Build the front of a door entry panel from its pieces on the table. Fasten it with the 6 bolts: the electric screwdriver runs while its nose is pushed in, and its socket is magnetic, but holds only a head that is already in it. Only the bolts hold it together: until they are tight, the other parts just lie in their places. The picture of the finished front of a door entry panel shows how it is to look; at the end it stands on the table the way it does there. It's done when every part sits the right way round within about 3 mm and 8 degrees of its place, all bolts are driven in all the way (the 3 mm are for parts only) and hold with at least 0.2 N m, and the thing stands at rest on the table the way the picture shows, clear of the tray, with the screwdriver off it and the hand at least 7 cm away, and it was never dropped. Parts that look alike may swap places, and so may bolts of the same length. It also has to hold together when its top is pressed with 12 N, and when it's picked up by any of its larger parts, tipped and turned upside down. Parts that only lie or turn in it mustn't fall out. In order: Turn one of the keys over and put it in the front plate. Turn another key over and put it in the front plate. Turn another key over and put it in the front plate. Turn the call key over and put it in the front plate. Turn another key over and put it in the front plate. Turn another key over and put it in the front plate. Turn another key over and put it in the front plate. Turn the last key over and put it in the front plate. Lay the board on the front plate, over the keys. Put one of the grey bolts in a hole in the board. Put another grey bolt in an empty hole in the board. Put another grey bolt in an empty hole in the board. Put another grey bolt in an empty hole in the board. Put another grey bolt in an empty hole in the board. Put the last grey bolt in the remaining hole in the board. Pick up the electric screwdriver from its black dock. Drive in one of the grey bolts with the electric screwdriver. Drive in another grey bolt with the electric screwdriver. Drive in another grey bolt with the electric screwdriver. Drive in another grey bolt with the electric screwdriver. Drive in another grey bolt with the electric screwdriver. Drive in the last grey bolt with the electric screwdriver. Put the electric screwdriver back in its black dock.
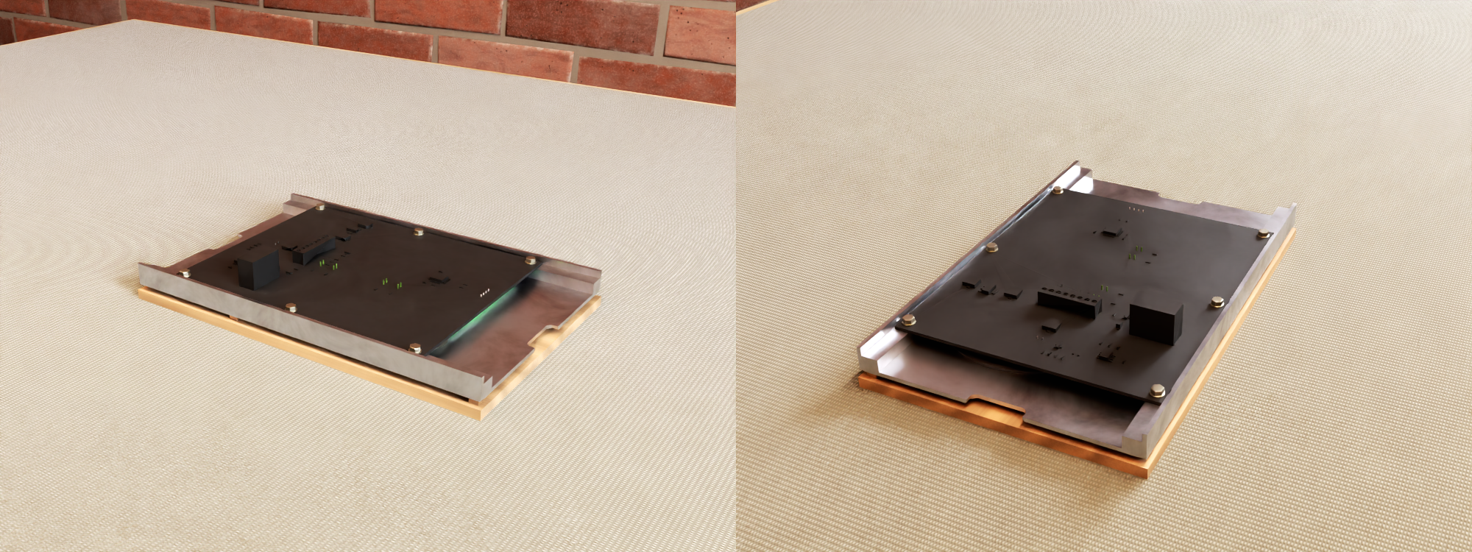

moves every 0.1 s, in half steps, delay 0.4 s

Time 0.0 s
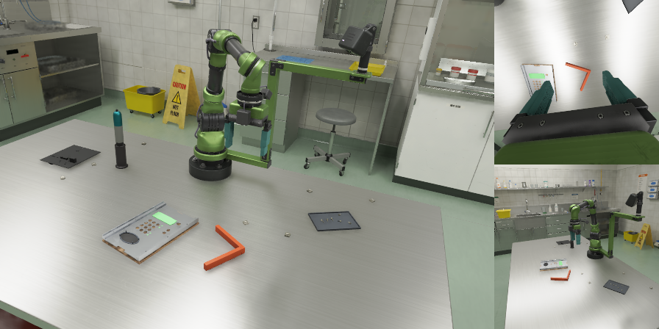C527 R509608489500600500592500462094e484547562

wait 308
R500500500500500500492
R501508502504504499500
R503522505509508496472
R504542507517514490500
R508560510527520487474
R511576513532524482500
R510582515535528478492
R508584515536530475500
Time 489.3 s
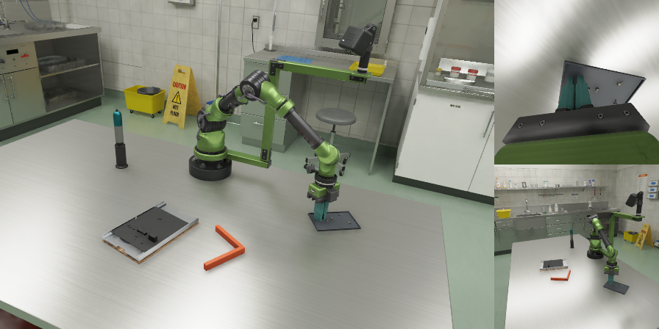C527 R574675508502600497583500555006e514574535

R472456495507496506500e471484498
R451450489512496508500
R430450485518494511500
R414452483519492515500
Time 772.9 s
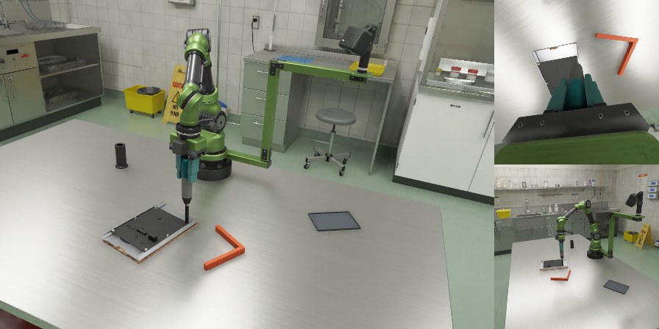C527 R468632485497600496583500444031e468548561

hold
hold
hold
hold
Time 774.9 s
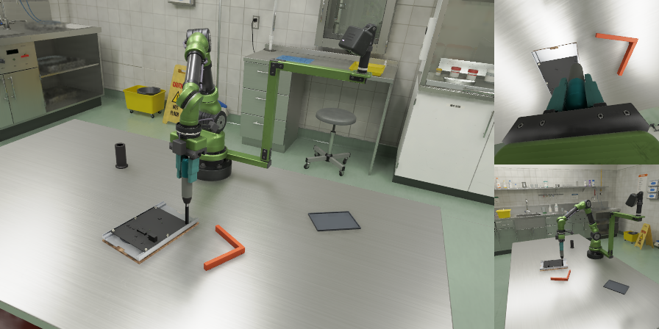C527 R468631486497600496583500444031e468548561

hold
hold
hold
hold
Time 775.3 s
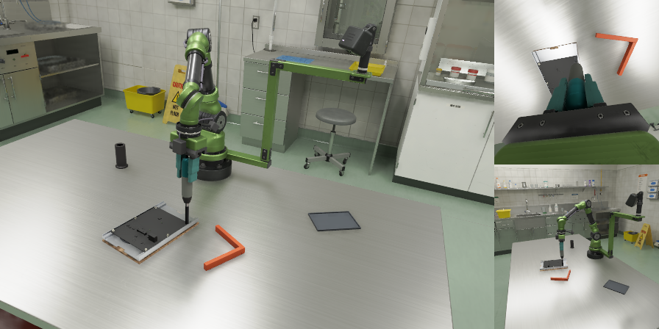C527 R468631486497600496583500444031e468548562

hold
hold
hold
hold
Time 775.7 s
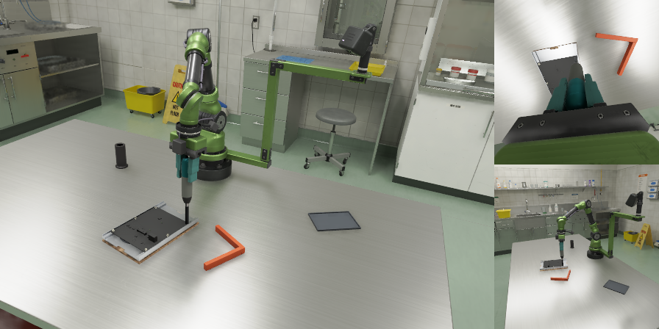C527 R468631486497600496583500444031e468548562

hold
hold
hold
hold
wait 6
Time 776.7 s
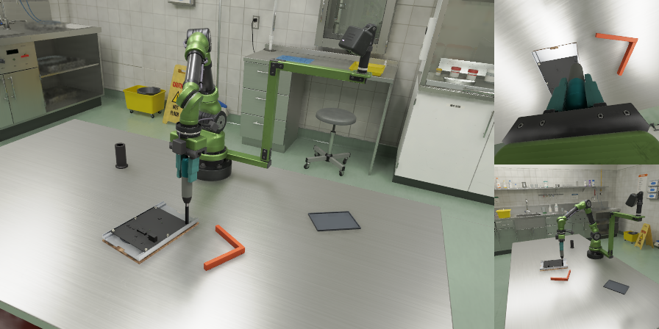C527 R468631486497600496583500444031e468548562

hold
hold
hold
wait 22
R494500500502500494500
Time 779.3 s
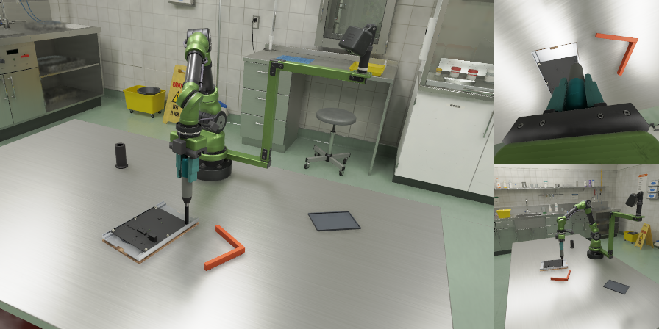C527 R468631486497600496583500444031e468548562

R485500500501500488500
R477500500501500482500
R473502501501500480500
R468504502500500477500
R466504501501500475500
R467506499501500475500
R469508500501500475500
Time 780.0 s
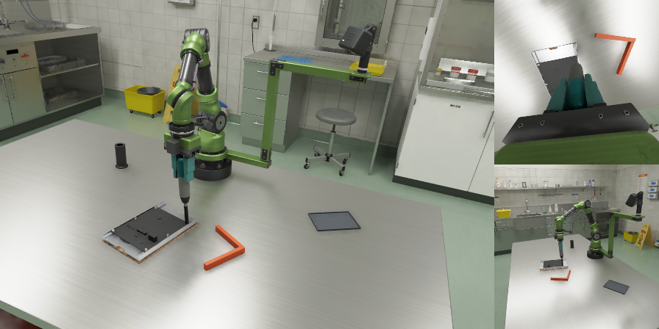C527 R464631486507600496582492444031e464548561

R469508500501500475500
R471508500502500478500
R477504500500500484500
R483498502501500488500
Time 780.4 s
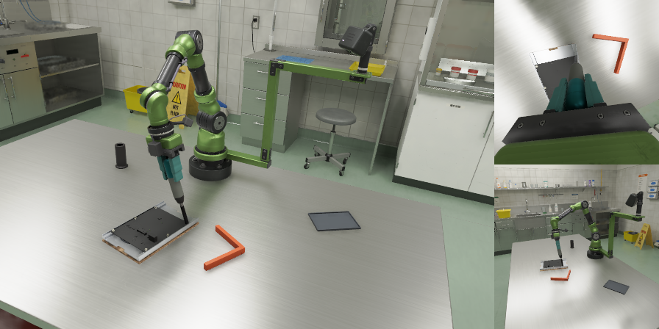C527 R457633486526597496579476444031e457551559

R494490498501502498500
R505482495502506509500
R515472490505516518500
R519468484510528525500
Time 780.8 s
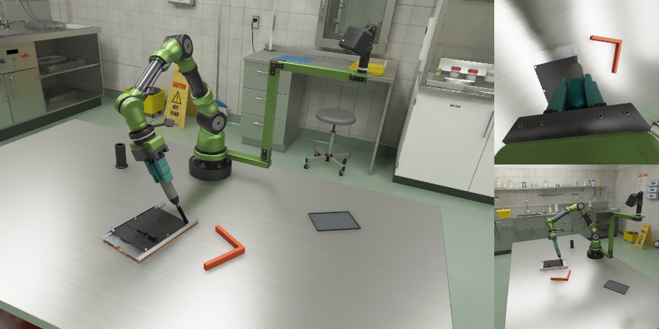C527 R452634486540592496575465444031e450554557

R524470480512540530500
R527474476511550534500
R525482476509554534500
R523490477507556529500
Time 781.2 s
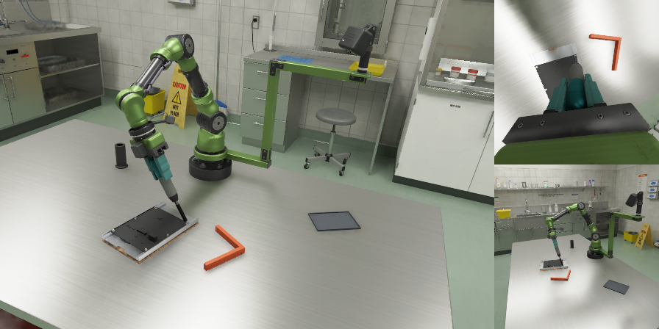C527 R453630484531595496572473436031e456551558

R514494479504558522500
R503494480502558515500
R491498479500554506500
R484500477499548502500
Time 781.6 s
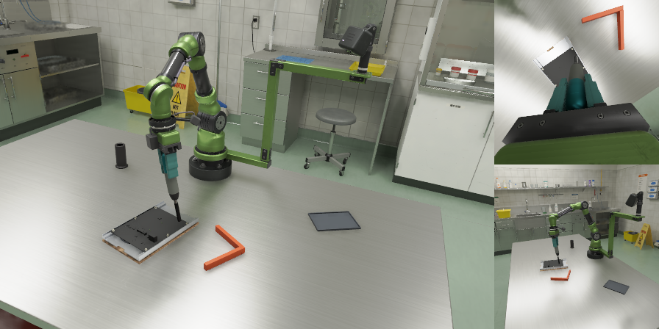C527 R459626479505600498547496412031e465550555

R480502476500536500500
R482504476498522499500
R482504481498510499500
R488504484
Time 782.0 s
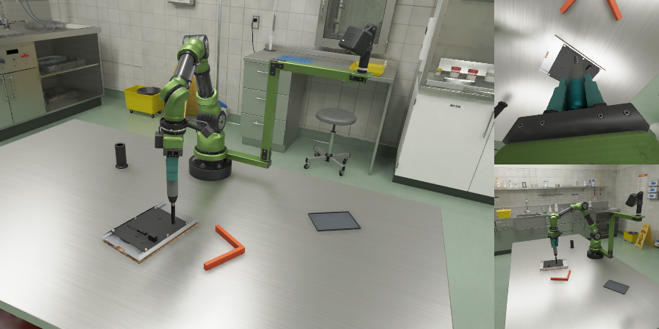C527 R458625474495600500508501400031e466553550

R494502492
hold
hold
R500498500
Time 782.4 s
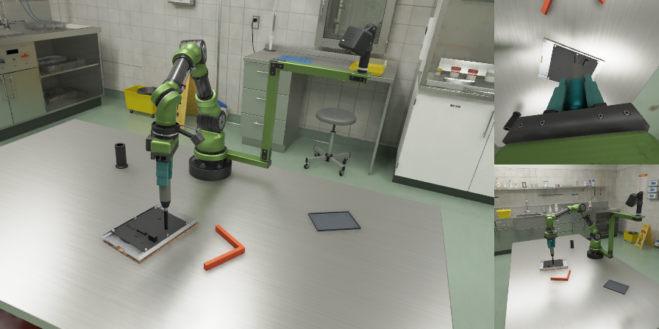C527 R455626470495600500493500400031e464555546

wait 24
R500498500502502501500
hold
R500498500500500500500
hold
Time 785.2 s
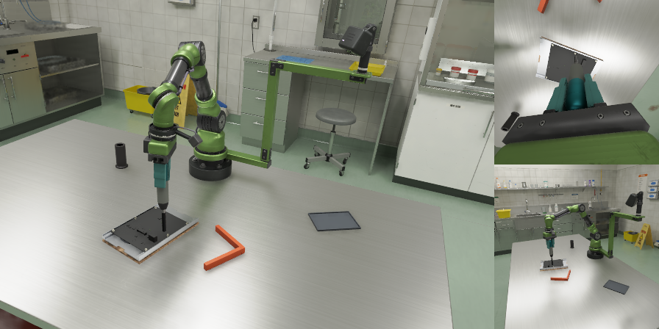C527 R454627469495600500493500400031e464555545

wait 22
R504502499
R510508501
R512512501
R508510500
R504506499
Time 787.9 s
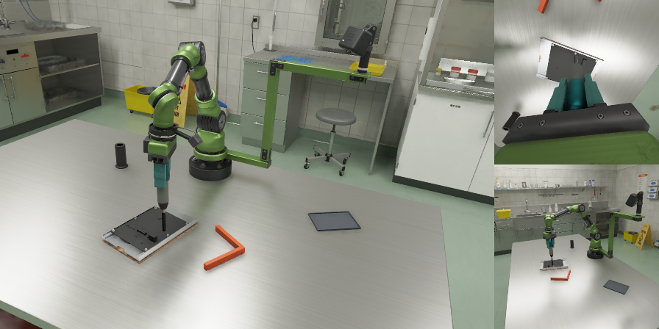C527 R454627469495600501493500400031e464555545

R502504501
R500502500
hold
hold
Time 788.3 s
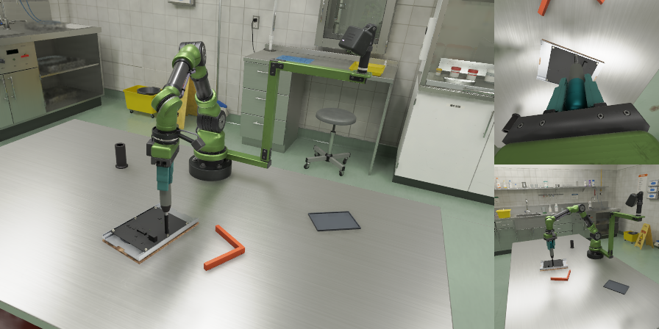C527 R456629469495600501493500400031e465556545

R502500501
hold
R504500501
R501500502
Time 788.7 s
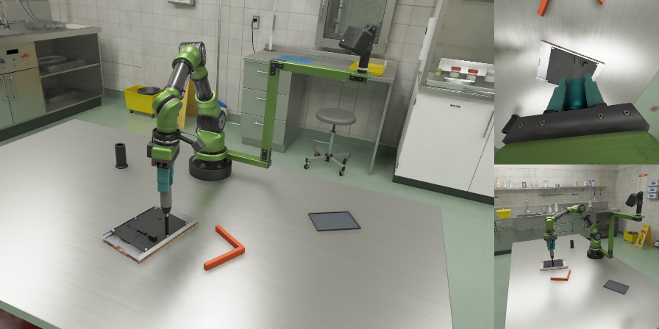C527 R456630469495600501493500400031e465556545

hold
hold
R498502499
hold
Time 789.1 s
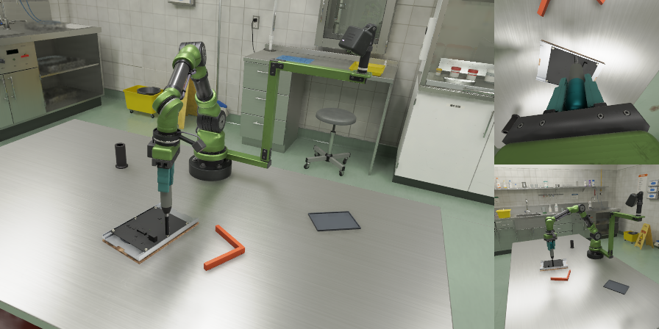C527 R457630469495600501493500400031e465555545

R499502498
hold
hold
R500504500
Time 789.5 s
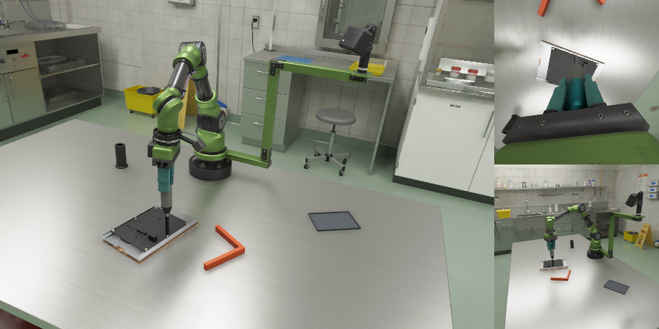C527 R456630469495600500493500400031e465555545

hold
hold
hold
hold
hold
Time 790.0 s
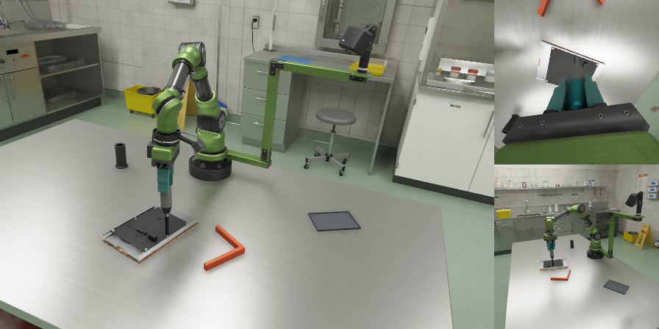C527 R456630469495600501493501400031e465556544

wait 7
R500502500
R500500500
R500496500
hold
R501494498
R499496498
R498500499
hold
R501500498
hold
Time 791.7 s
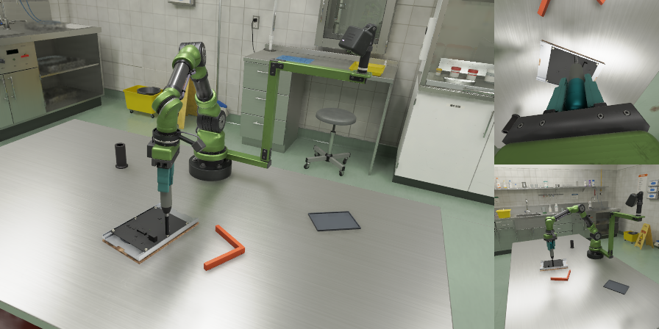C527 R456629469495600501493501400031e465556544

R502500499
R502500501
R501500502
hold
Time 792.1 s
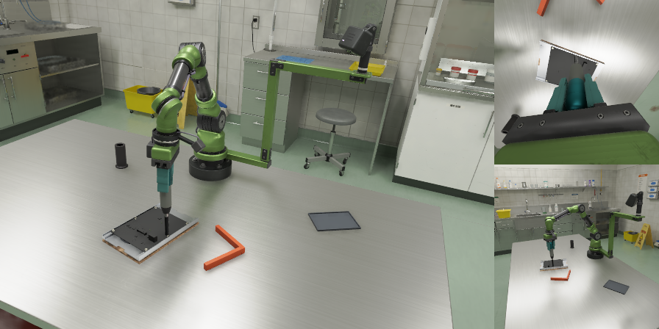C527 R456630469495600501493500400031e465556544

hold
R499502502
hold
R500502500
